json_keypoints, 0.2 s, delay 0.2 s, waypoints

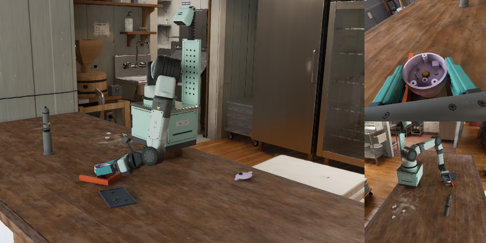R 402 115 47, 47 -81 -34, -87 -50 0, 68. Camera 1214 1442 597, -66 -71 -23, -74 68 1
{"arm": {"points": [345.9, 212.7, 88.0, 440.2, 136.9, 46.9, 364.1, 93.0, 47.2]}}

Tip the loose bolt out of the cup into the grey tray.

{"arm": {"points": [346.4, 215.7, 88.0, 436.6, 137.5, 47.1, 369.0, 98.5, 47.1]}}
